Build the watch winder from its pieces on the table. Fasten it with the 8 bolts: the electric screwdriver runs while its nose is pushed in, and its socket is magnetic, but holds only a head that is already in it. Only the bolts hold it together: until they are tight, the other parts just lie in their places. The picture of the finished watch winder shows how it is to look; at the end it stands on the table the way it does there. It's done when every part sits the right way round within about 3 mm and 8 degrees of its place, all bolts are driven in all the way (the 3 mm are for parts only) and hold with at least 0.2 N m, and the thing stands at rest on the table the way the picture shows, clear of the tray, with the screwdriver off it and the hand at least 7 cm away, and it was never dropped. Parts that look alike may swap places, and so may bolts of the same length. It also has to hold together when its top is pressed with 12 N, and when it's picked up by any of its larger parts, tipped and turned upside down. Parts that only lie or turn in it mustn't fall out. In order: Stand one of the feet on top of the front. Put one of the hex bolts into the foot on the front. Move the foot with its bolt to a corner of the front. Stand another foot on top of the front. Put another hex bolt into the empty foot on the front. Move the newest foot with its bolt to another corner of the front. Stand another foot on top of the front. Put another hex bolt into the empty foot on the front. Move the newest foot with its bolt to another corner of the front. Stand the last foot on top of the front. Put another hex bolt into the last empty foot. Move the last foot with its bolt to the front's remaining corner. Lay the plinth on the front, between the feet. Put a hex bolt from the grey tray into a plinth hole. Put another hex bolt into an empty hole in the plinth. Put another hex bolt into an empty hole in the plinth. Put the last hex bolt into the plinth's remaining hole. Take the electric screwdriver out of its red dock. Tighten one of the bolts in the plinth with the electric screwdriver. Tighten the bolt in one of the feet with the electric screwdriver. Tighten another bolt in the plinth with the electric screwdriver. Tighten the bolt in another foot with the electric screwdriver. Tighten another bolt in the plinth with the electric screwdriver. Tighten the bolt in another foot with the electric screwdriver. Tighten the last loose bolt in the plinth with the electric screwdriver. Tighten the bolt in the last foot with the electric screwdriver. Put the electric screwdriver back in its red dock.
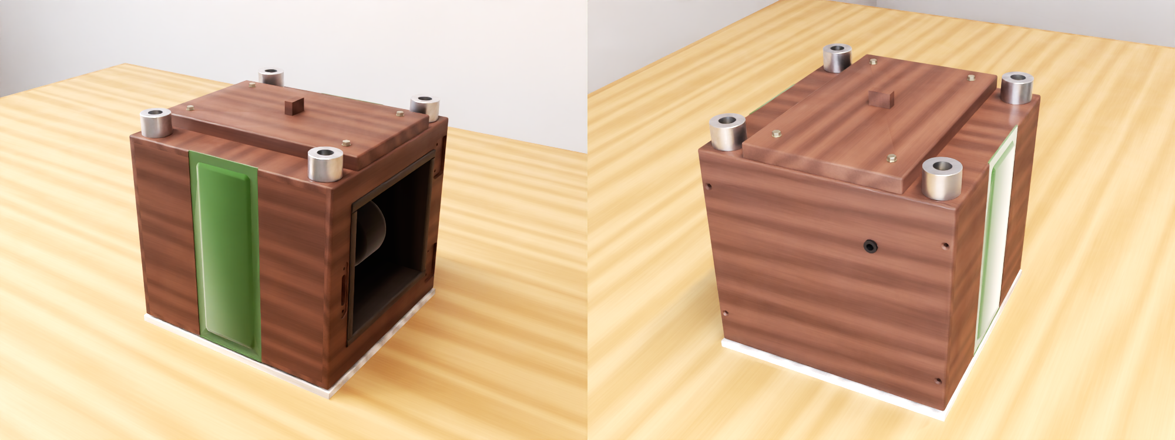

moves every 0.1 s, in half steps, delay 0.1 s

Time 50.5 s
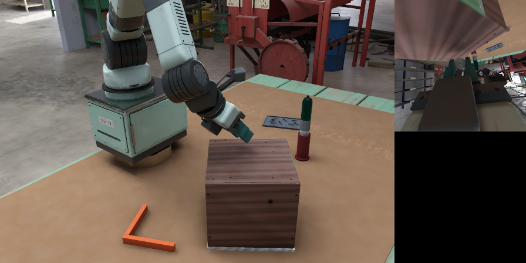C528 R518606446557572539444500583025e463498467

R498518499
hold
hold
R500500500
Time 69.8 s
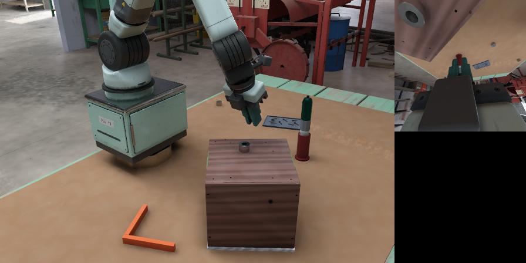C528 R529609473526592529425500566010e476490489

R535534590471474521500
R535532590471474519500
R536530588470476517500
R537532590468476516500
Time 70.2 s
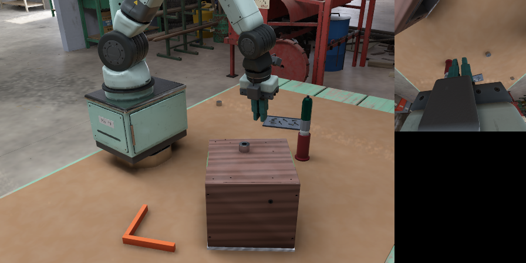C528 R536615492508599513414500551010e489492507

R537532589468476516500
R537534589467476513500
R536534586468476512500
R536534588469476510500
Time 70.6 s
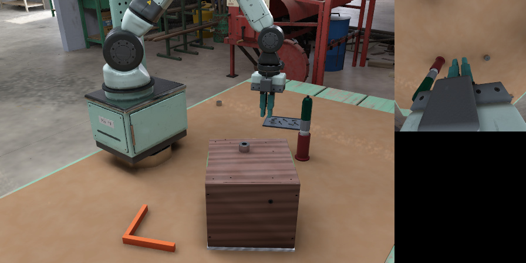C528 R544622510496599490406500535010e499499532

R536534588469476508500
R536534588467476507500
R536536588466476506500
R534536587467478503500
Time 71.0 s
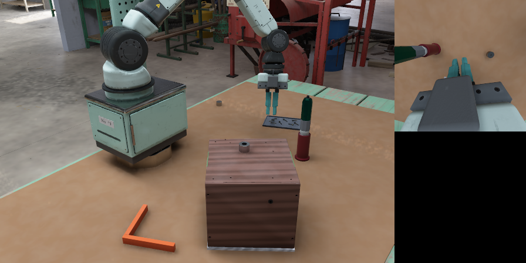C528 R552629529493594466402500518010e503512558

R535538590467476503500
R537536584468478501500
R539538585468478501500
R536538586468476499500
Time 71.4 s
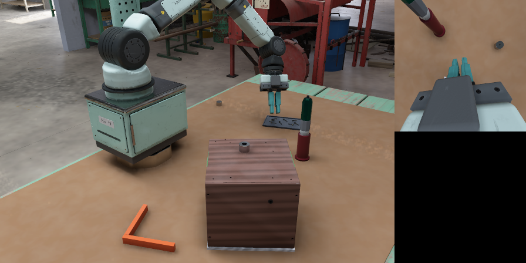C528 R560637548499583444400500502010e501532579

R534540587469476497500
R531538582472478496500
R529536572474480497500
R523532558478484496500
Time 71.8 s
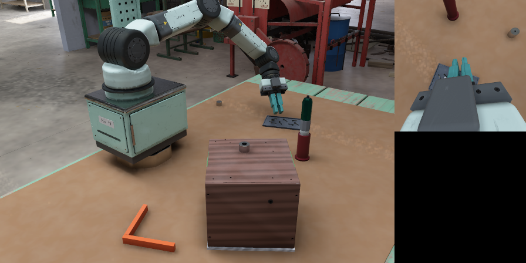C528 R567645566510568427401500486010e499555590

R516526542484488496500
R509520527491492497500
R505512515494496498500
R502506505
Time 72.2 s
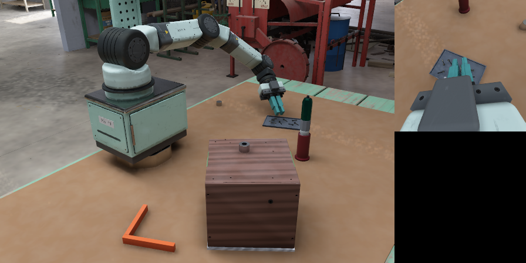C528 R570650575519558421403500477010e498572592

hold
hold
hold
hold
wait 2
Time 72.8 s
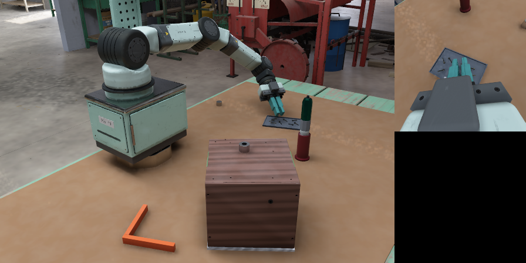C528 R571651576519557420403500476010e498574591

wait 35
R500502500
R502506501
R502510501
R502510501500502500500
R500510500
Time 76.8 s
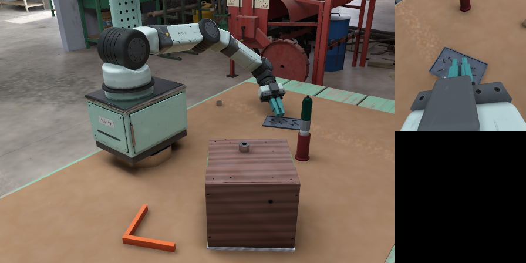C528 R571652576519557420403500476010e498575591

R500512500
R500512500
R500510500
R500508500
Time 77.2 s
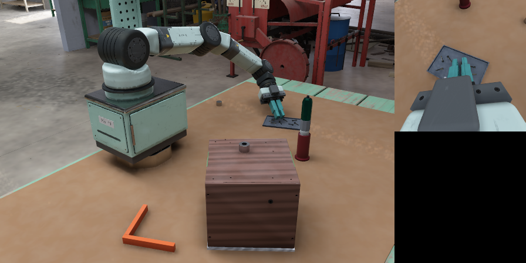C528 R571655576519557420403500477010e499578590

R500510500
R501510498
R501510498
R500510500
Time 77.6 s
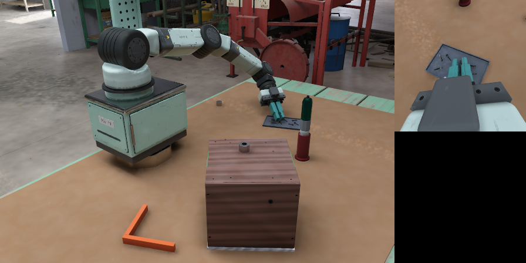C528 R571657576519557420403500477010e499580589

R500512500
hold
R500500500
hold
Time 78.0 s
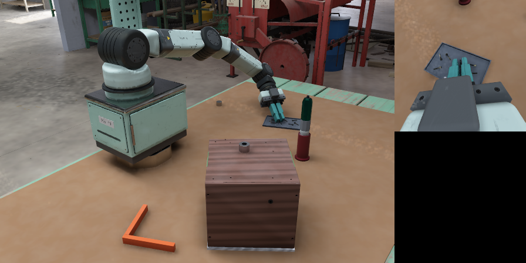C528 R571658576519557420403500477010e500582589

hold
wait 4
R500500500500500500490
hold
hold
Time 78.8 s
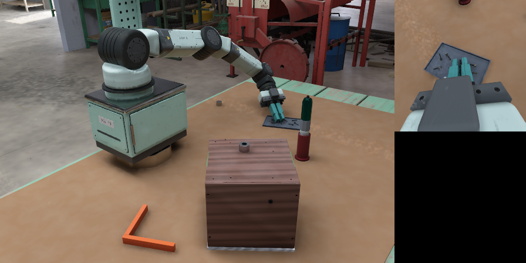C528 R571658576519557420403500477008e499581589

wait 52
R501498498
R501490498
R499478491504498501500
R490470475508494501500
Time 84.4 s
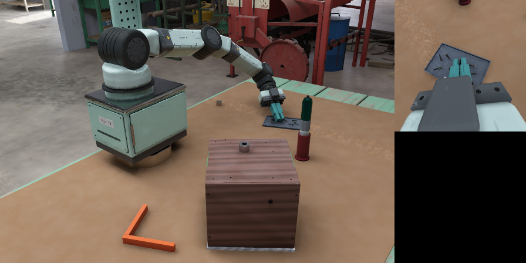C528 R571657576519557420403500477006e499581589

R482466457514490503500
R476464440518486504500
R471460428521482508500
R468456420524480509500
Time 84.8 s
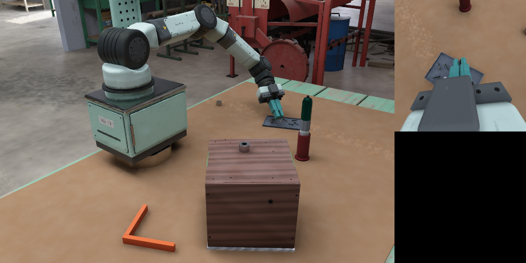C528 R568651567523564427405500470006e495560594

R466456419524480511500
R466460419524482511500
R466462419523482513500
R467460415523480513500
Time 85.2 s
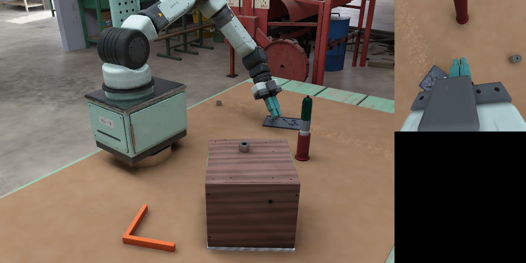C528 R561642551528577443410500456006e493534588

R469460418523480513500
R467460415522480515500
R467460415522480517500
R467462415522480517500
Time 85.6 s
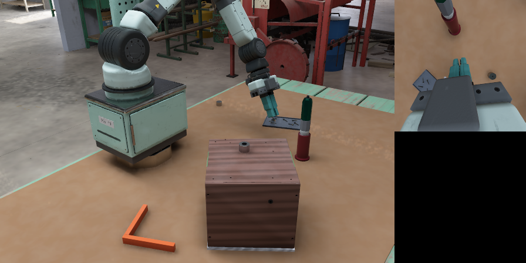C528 R555633533527588461418500443006e496513569

R469464416521482518500
R469464416519480518500
R471460417519480518500e479454339
R471458412520478520500e467466353
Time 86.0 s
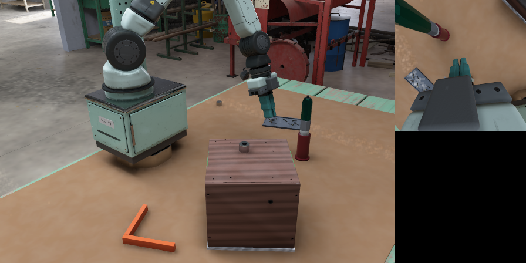C528 R548625515520596478427500432006e497498535

R471458410519478522500
R470462410519478522500e462488384
R469468412519478524500
R468466409518478526500
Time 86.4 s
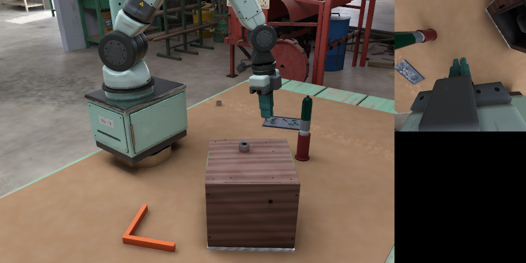C528 R542617497508600494438500421006e490492507

R468464403516478525500
R468466403514476526500
R466468402515476529500
R468470403513476528500
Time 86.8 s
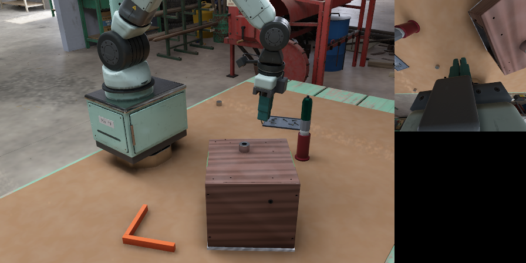C528 R535609477489599506452500412006e485494491

R468472403511476528500
R467476405510476529500
R471484417508478529500
R476496431506482524500
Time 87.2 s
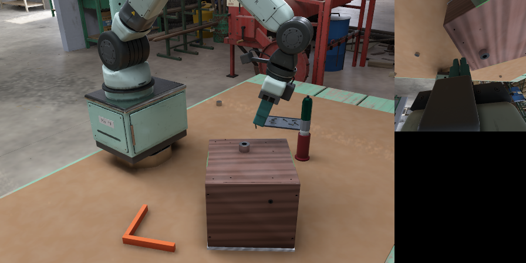C528 R528603457468594511468501405006e487501480

R480508444504486518500
R488514464500490511500
R494516481500494506500
R498510493
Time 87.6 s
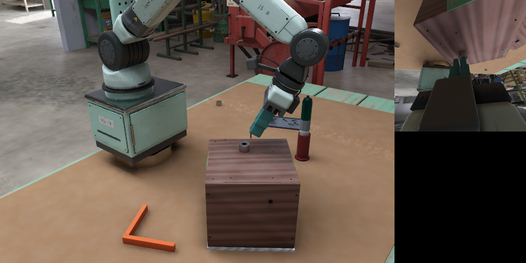C528 R524603445454588510479500402006e491509474

hold
hold
R500500500
hold
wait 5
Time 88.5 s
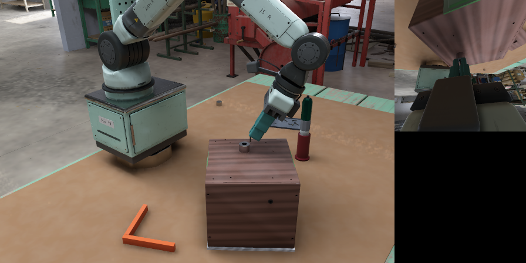C528 R524605444453588510480500402006e492510474

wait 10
R496502500
R491502501
R489504502
R489504502
R489504500
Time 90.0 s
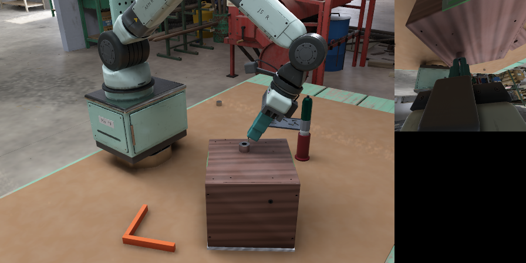C528 R522605444453588510480500402006e491510474

R489504500
R493506502
R497508501
R500510500
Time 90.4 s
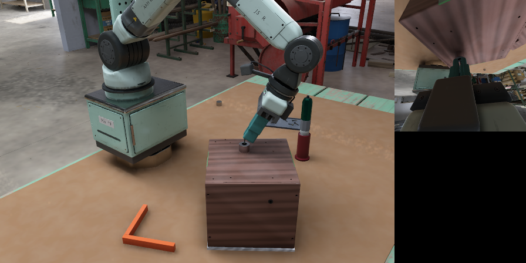C528 R520606444453588510479500402006e490509474

R500512500
R500512500
R502510501
R502508501
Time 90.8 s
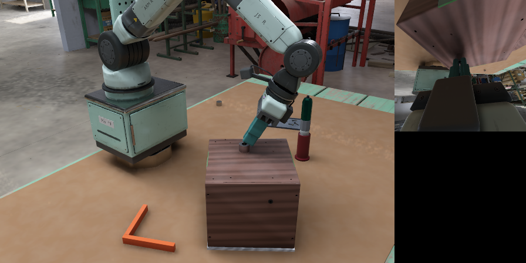C528 R520609444453588510479500402006e491510473

hold
R500504500
R500504500
R500500500
hold
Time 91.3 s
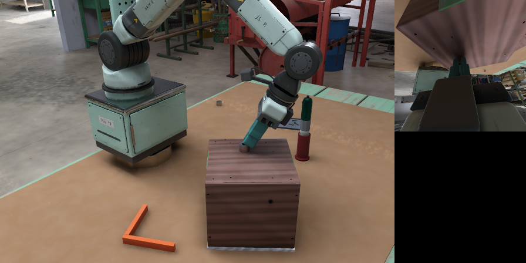C528 R520610445453588510480500402006e491511473

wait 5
R500500500500500500530
hold
hold
hold
hold
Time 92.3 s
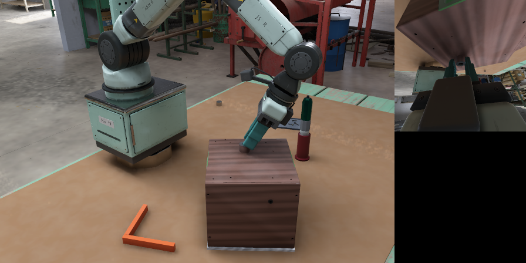C528 R520610445453588510480500402031e491511473

hold
hold
hold
hold
